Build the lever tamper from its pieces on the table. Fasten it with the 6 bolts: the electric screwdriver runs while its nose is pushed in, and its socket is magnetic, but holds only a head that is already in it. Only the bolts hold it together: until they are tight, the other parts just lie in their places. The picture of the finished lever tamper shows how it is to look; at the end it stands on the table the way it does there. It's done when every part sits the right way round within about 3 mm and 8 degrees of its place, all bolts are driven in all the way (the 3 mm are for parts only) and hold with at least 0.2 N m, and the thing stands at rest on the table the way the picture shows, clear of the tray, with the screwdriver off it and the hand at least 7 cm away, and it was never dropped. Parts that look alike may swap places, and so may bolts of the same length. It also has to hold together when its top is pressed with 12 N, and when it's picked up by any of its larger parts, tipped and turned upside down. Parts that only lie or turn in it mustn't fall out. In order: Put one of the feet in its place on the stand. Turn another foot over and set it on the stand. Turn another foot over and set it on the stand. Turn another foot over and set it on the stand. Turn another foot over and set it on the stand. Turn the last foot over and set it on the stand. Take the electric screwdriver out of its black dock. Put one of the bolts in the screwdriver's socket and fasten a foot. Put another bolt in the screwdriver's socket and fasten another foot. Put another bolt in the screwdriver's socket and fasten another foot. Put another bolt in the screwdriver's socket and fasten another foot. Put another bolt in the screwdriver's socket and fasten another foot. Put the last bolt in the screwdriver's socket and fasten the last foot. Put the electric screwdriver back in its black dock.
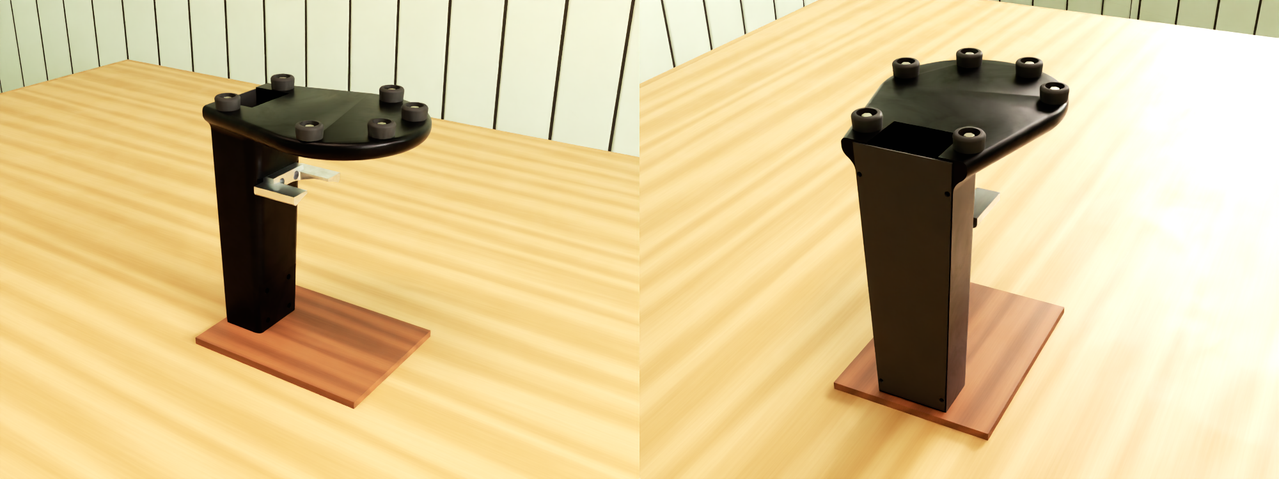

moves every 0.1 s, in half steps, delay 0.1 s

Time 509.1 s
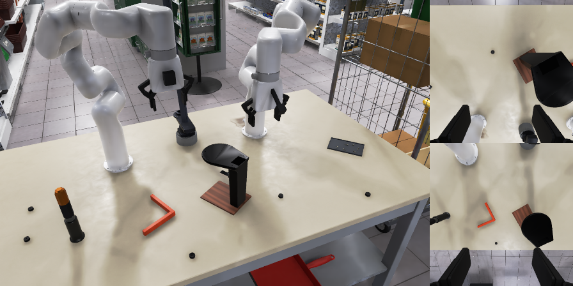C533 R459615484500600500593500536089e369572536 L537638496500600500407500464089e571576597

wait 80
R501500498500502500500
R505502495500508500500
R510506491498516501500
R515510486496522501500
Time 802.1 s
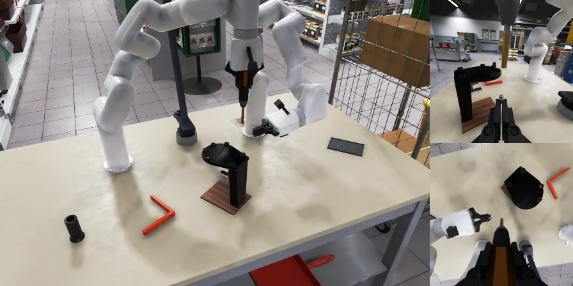C533 R520609511500600502402500483030e431585548 L531659515407509466465494593002e540571581

L462490481494498502500
L476494488
L486496493
L493498498
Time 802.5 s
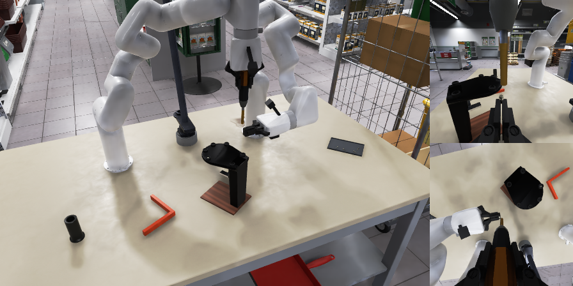C533 R520609511500600502402500483030e431585548 L523656512407505465465500594002e533572580

hold
hold
hold
hold
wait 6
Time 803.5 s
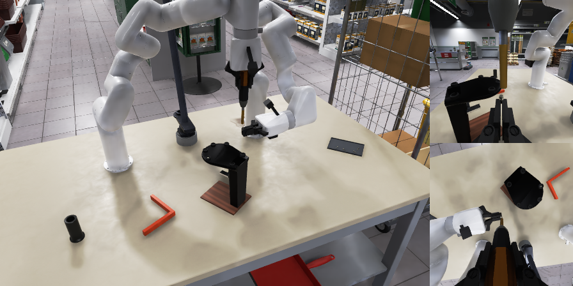C533 R520609511500600502402500483030e431585548 L522656512407504464464500593002e531573579

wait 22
R500500500
R498504501
R498508501498500501500
R500510500
R500510500
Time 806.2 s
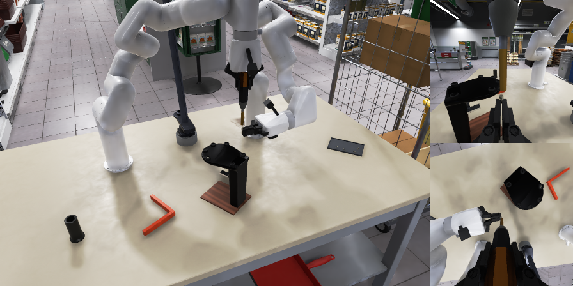C533 R520611511499600501402500482030e430584549 L522656512407504464464500593002e531573579

R498508501
R498504501
R501502502
R502502499
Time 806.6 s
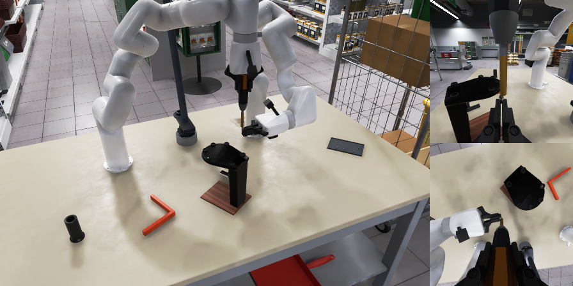C533 R519612511500600501402500482030e430584550 L522656512407505464464500593002e531573579

hold
R500502500
hold
hold
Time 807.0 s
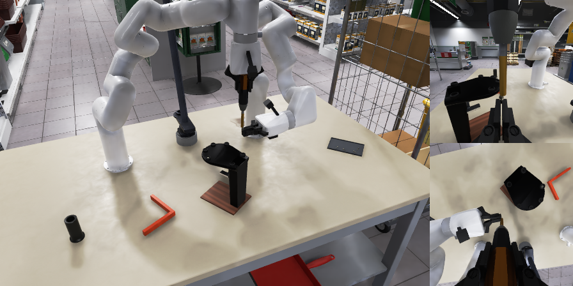C533 R519612511499600501402500482030e430584550 L522656512407505464464500593002e531573579

hold
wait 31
R502500499
R504500501
hold
